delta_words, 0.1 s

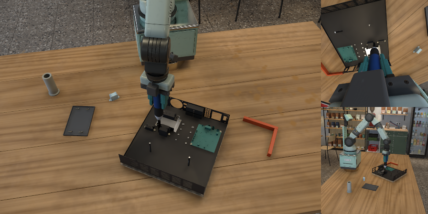R -23 699 610, 0 100 1, -92 0 39, 33. Camera 892, -2 76 64, 100 2 0

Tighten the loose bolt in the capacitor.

R up 3 tipaway 0 close 32
